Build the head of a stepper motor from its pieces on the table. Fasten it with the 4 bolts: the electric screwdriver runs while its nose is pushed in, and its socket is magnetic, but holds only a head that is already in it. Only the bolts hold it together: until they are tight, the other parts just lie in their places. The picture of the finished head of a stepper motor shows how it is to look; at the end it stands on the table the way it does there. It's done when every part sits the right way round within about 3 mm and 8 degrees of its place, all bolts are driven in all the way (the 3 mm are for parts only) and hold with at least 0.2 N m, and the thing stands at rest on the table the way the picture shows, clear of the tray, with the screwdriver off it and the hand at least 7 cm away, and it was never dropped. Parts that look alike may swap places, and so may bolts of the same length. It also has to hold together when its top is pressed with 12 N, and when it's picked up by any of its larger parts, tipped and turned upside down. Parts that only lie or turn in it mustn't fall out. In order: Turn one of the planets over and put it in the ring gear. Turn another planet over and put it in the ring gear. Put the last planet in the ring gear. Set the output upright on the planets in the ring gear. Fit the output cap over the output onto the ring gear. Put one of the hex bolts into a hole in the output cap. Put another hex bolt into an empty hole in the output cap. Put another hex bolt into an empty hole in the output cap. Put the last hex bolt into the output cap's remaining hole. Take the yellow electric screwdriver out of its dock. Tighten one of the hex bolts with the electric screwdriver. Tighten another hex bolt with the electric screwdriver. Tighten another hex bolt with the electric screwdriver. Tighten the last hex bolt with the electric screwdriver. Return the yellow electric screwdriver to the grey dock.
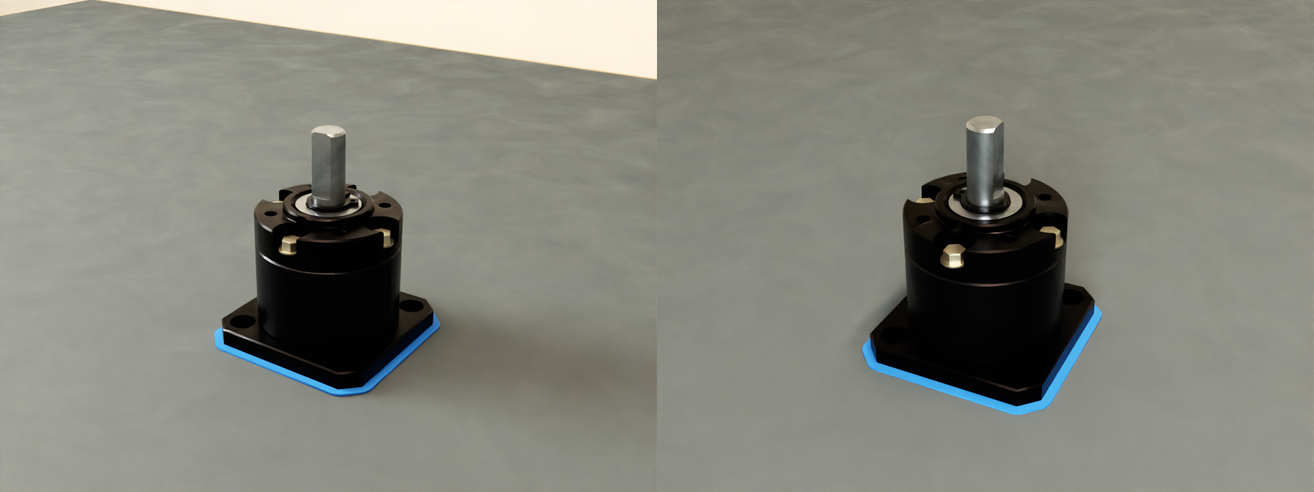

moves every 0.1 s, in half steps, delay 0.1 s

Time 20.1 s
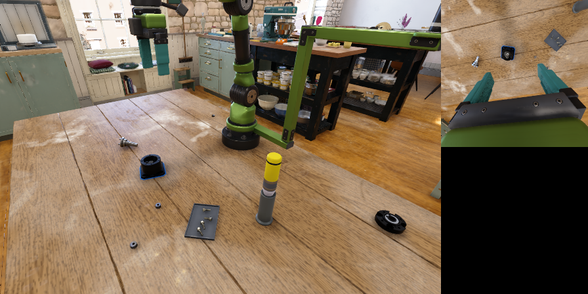C531 R455532409500600499561500421094e513490460

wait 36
R500500500500500500460
R500502500500500500460
R497504500500500500460
R489510495
R479522491
R464540484500502500464
R449560478
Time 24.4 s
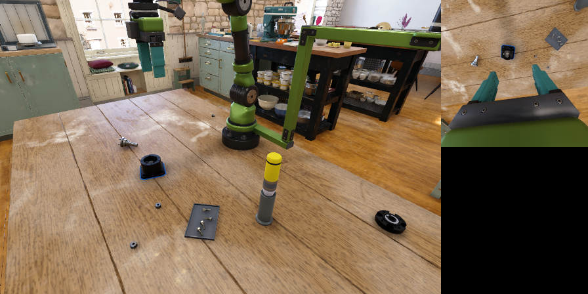C531 R453535408500600499561500421066e511490458

R442574478500504500500
R440580482
R446586490498504501500
R456590500498504501500
R472594513500504500500
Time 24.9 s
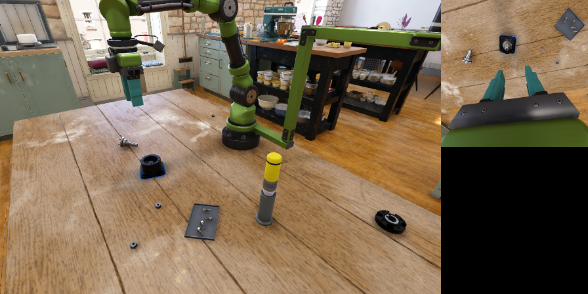C531 R438555403500600499558500419044e500495450

R489598523500504500500
R504594529
R513586535500504503500
R516566533
R513546525500502500500
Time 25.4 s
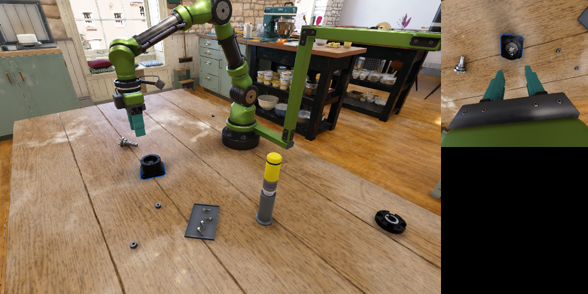C531 R436581410500600499555500417044e496496450

R509526516
R504512509
hold
hold
hold
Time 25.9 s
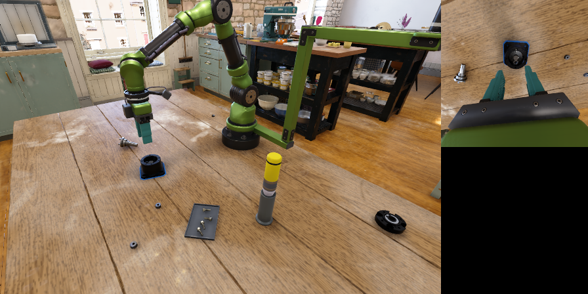C531 R438588414500600499554500416044e497495451

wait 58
R500500500500500500490
R502500499
R502502496500498500500
R507510483498496501500
R513520466498492504500
R516530444496488505500
R519538427495482506500
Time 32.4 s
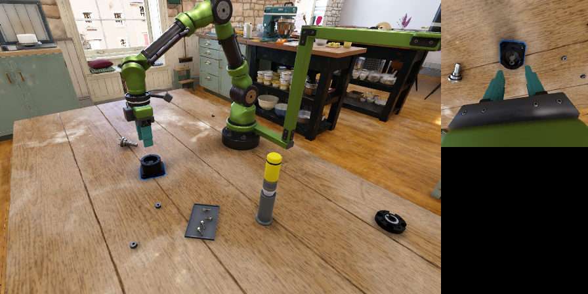C531 R439590410498600499557500418044e496496449

R522544418493480507500
R526548412493480507500
R527550411493478507500
R529548410493478507500
R528546416492480506500
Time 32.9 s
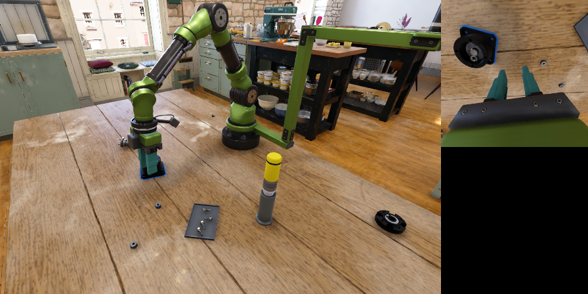C531 R446603387493599493571500430034e493501439

R525540422492482506500
R519530442494486505500
R513520461495490504500
R508510480
R503504490498498501500
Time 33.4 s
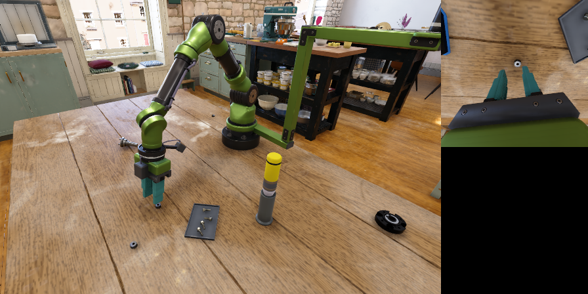C531 R452612370490599486581500441034e491508429

hold
hold
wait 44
R500500500500500500494
hold
R504502502498504501500
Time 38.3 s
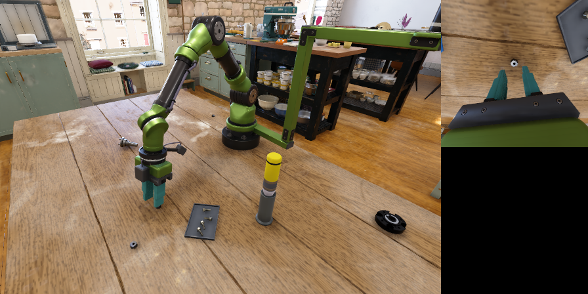C531 R452613368489598485582500442034e491509428

R506504505497512502500
R509508509494520505500
R513512511492526506500
R511514512492526506500
R507518507495518504500
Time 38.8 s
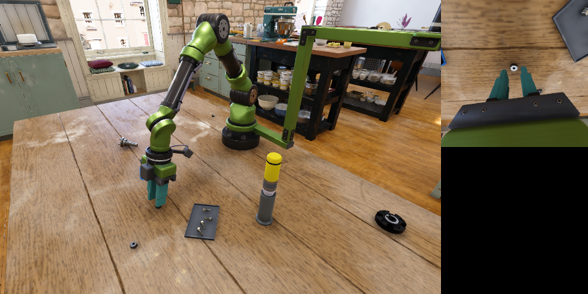C531 R454615369484597483573500431028e495507428

R505520504500510503500
R502518503
R501512502500500500500
hold
hold
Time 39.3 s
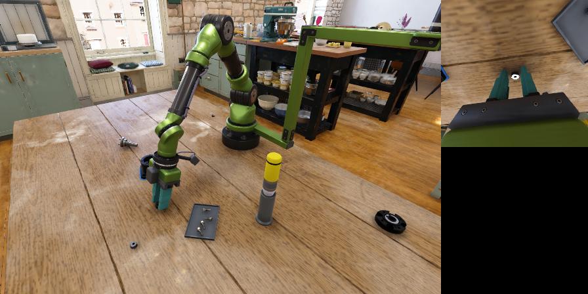C531 R456619371480596482566500425028e497508425

R499500498
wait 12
R500500500500500500494
hold
hold
hold
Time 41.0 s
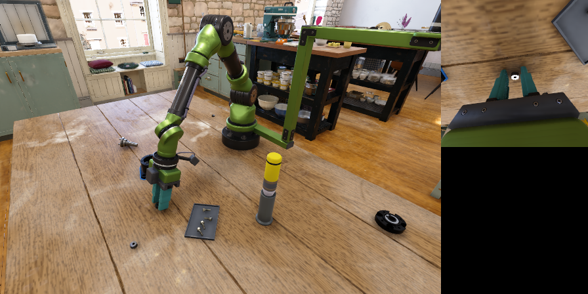C531 R455619371481596482566499425028e497508425

R500500500500500500494
hold
R500500500500500500494
hold
R500500500500500500494
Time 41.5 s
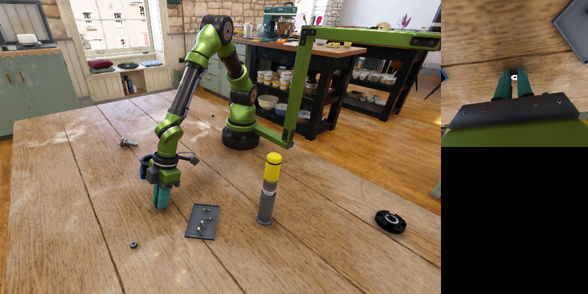C531 R455619371481596482566499425016e497508425

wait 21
R500496500
R500488500502502499500
R501480502505504494500
R501472504514508485500
R502468506521514475500
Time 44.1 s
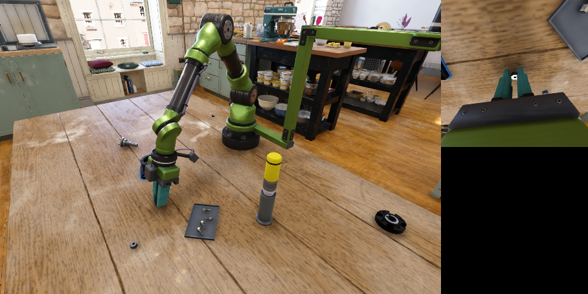C531 R456617371482597484565499424016e497507426

R505468506526522464500
R506466508529526454500
R506468508530528449500
R507472507529530447500
R508476504525534445500
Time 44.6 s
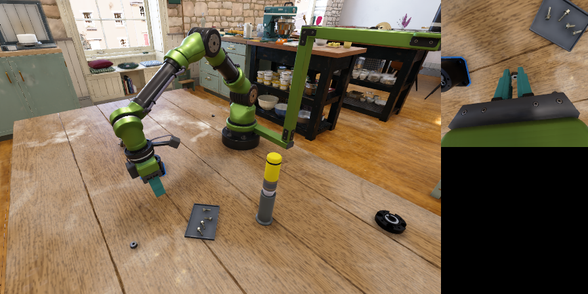C531 R457608372518598508548499412016e488515422

R507482503520536446500
R504488499516538447500
R502492496511540447500
R498500494506544451500
R494512492503550456500
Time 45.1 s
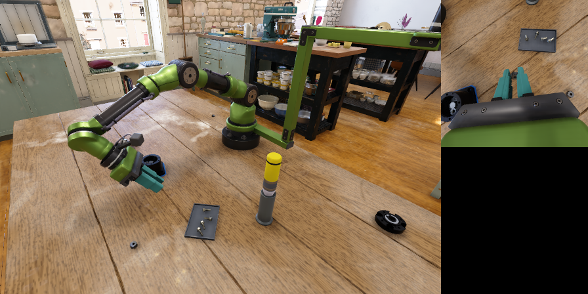C531 R458603372570571507511499401016e472536419

R493526490497552462500
R490538490496550471500
R489544491496542481500
R491542491497532490500
R495534496498518497500
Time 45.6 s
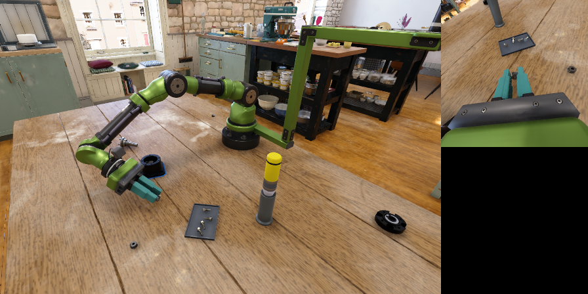C531 R455612370583548471467499406016e462545426

R497524500500508500500
R498514501
R501508502
hold
R500502500
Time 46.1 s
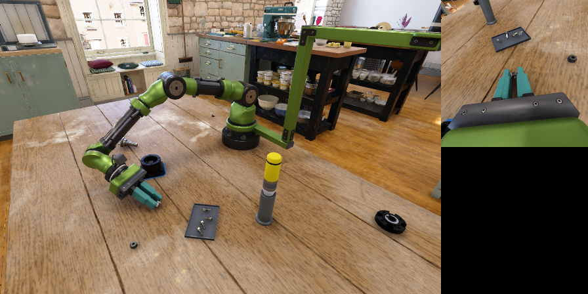C531 R455617370581548466461500408016e461547426

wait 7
R500500500500500500515
R500500500500500500514
hold
hold
hold
hold
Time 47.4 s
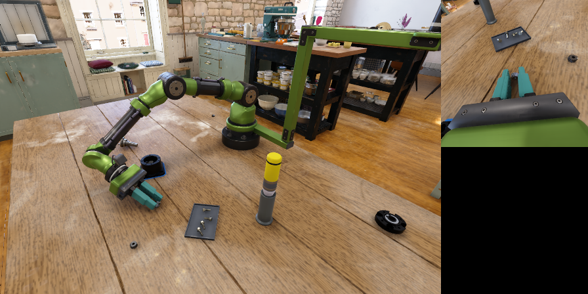C531 R455617370581548466461500408027e461547426

hold
hold
R500500500502500506500
R500498500505500514500
R502498499510500525500
R504500499517500540500
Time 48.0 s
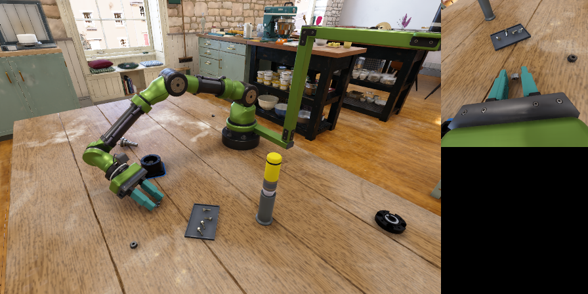C531 R455617370577554467461499408030e463544426

R503500500521500549500
R500500500524500554500
R500502500524500557500
R502504499525500558500
R500506500525500558500
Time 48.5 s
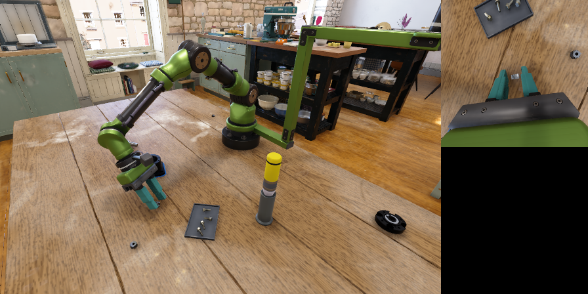C531 R455617370541589482461499408030e481524419

R498504501525500558500
R498506501524500557500
R499506498523500555500
R497506500518500546500
R497504500513500532500
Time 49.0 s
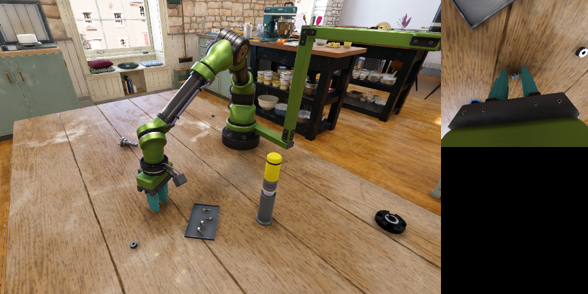C531 R455618369489599503461499408030e507517411

R500504500510500520500
R500502500505500511500
hold
hold
hold
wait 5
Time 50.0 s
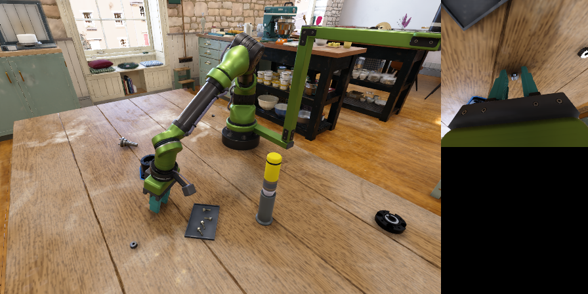C531 R455619369476597509461499408030e516519407

hold
hold
hold
R501500502
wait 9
R500500500500500500496
hold
hold
hold
R500500500500500500496
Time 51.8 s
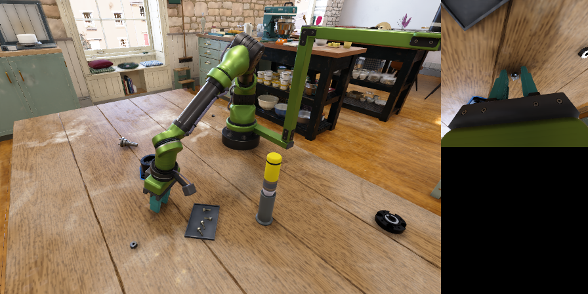C531 R455619370476597509461499408026e516519408

hold
R500500500500500500496
hold
R500500500500500500496
hold
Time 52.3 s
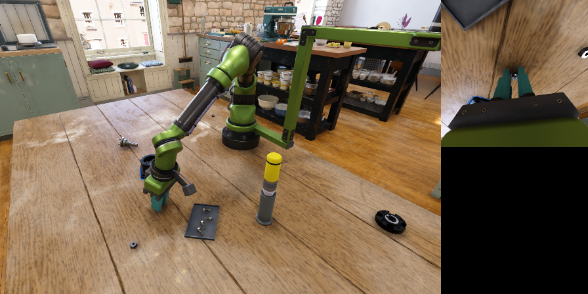C531 R455619370476597509461499408018e516519408

R500500500500500500496
hold
R500500500500500500496
hold
R500500500500500500505
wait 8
R500500500499500498500
R500498500496500491500
R502498499493500483500
R502496499489500471500
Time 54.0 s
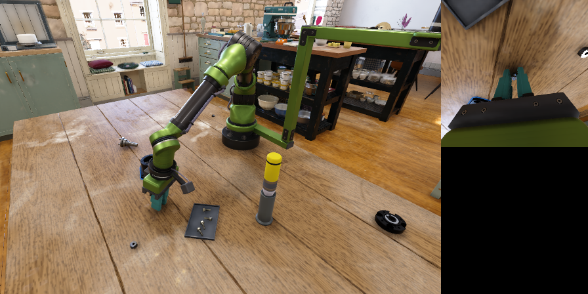C531 R455618370481598507461499408016e514518408

R500494500483500460500
R500494500479500451500
R502496499479500446500
R499498498476500446500
R499498498476500446500
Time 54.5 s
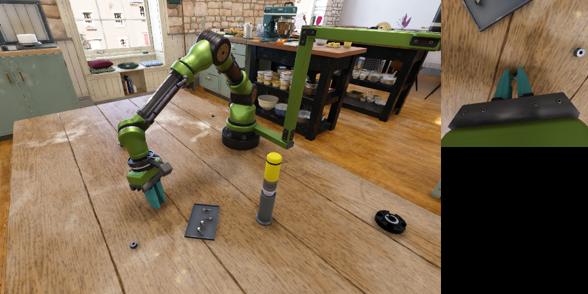C531 R455617370517598492461500408016e494518415

R500500500478500449500
R501502502480500455500
R500502500485500466500
R500502500491500477500
hold
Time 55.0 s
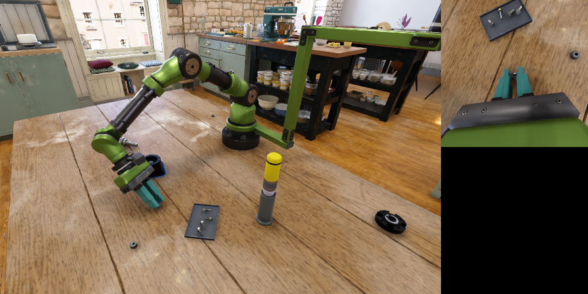C531 R455617369559577475461499408016e474529422

R500502500498500497500
hold
hold
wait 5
R500502500501500502515
R500502500501500502514
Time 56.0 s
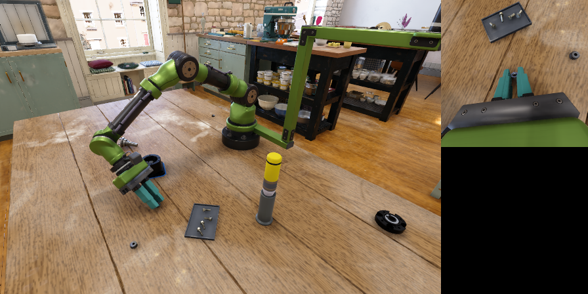C531 R455617369561574473461499408016e472531422

hold
hold
hold
hold
hold
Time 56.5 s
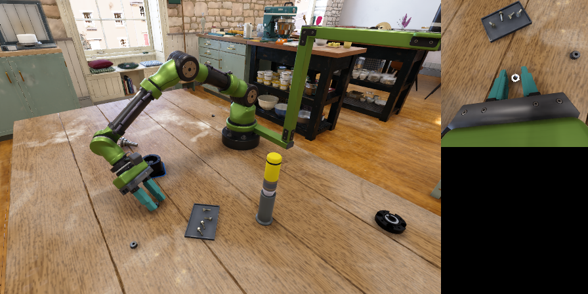C531 R455618369561575473461499408030e472531422

hold
R500498500
R498494501502500503500
R497490502504500509500
R494486505508500521500
R490488507515500534500
R486490508521500546500
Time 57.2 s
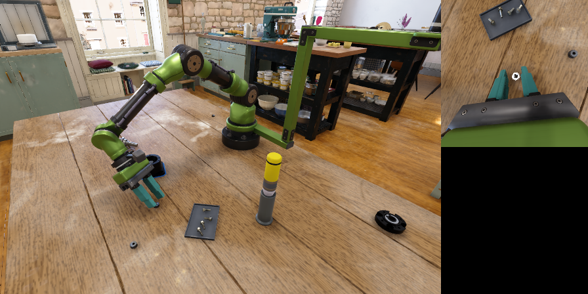C531 R454615370551583477461499408030e476527422

R481490511523500552500
R480490510521500554500
R481492508521500549500
R486492508517500537500
R491494504510500525500
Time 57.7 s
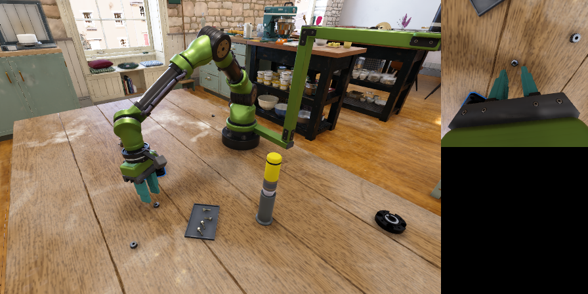C531 R449613373508600495461499408030e495516417

R497498502505500514500
hold
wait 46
R500500500500500500503
R501500502500498500500
R504500499500494497500
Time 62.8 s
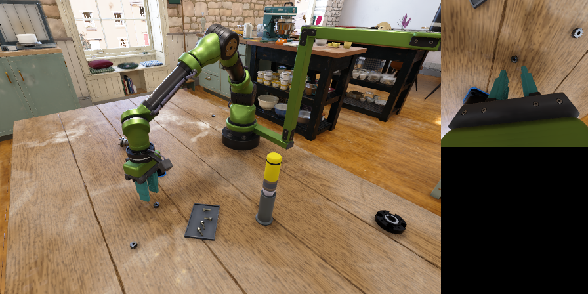C531 R448612373499600499461499408030e500514416

R509502496498486494500
R517506493497476490495
R527508490497466485500
R531510488495462484500
R526514488497464485505
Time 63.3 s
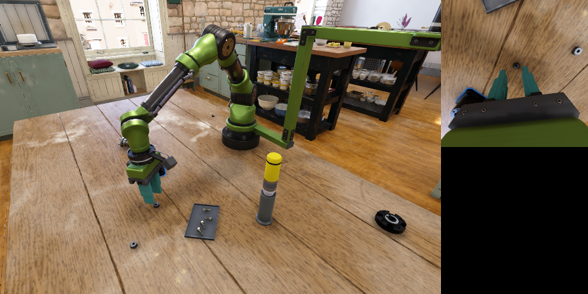C531 R452613372507600498479499402033e497515417

R517518493499474488500
R509520496500486493500
R506516498
R501512502
R500506500
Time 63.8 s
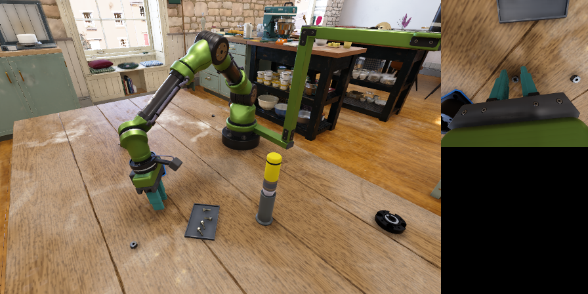C531 R457618370517599499499499400028e493518416

R500502500
hold
R498500501
hold
hold
hold
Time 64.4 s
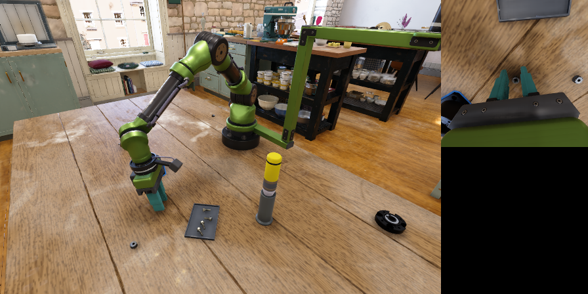C531 R457619370516599499499499400028e493518416

hold
hold
hold
hold
hold
hold
hold
hold
R500500500500500500472
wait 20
R500494500
R501486502
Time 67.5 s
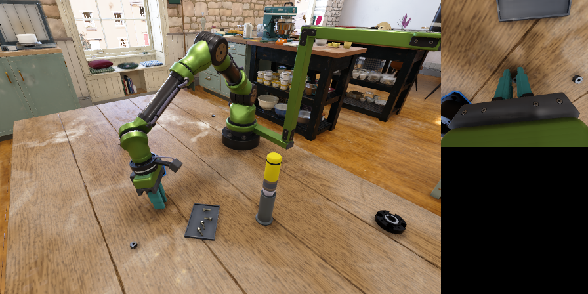C531 R457619370516599499499499400016e493518416

R497476510500508500500
R492468523501520502500e516476515
R483466542501536504500
R478470558502548506500
R472476570503558508500
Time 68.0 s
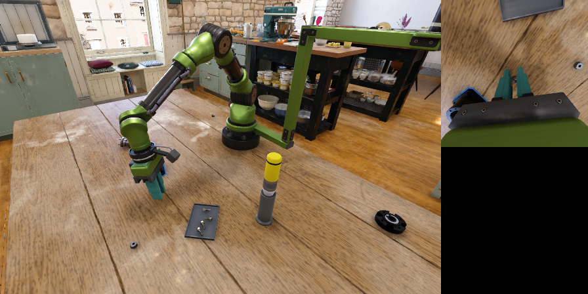C531 R455612375514599496483499401016e496513420

R469478577504566509500
R467478581506568508500
R465476582507566507500
R466478579507564507500
R469482577508562504500
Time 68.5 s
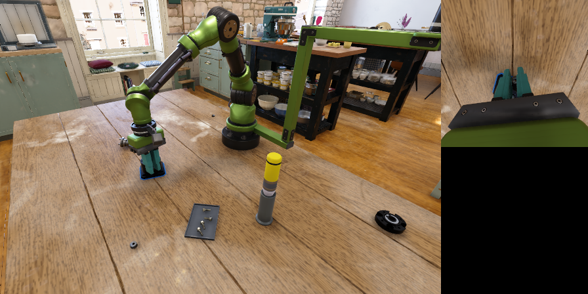C531 R446605397504600495430499429016e501504428

R474490566507552503500
R479500550505540504500
R488508531504524502500
R492510513503510500500
R495508504501504502500
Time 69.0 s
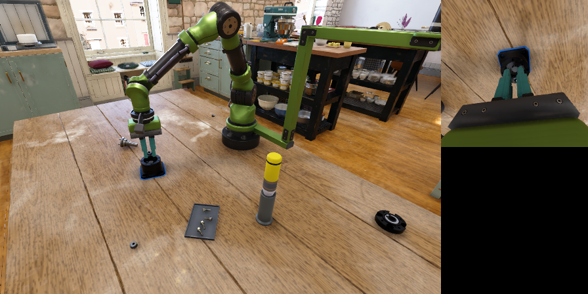C531 R440603412500600499406499466016e502502430

hold
hold
R500500500
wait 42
R500502500
R502502499500502500500
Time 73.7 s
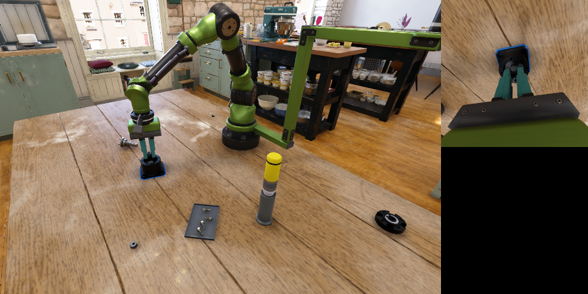C531 R439604413499600499406499467016e501503430

R502506499
R500510500500504500500
R500512500
R500510500
R501508502
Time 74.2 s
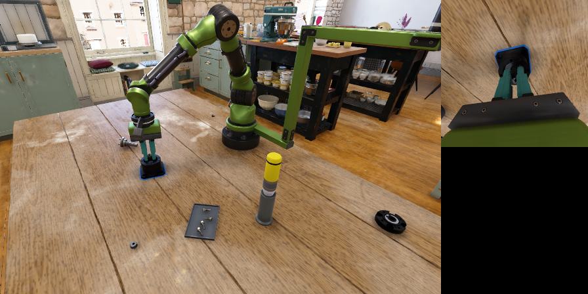C531 R439607413499600499405499470016e501504429

R501508502
R501508502
R498506501
R498506501
hold
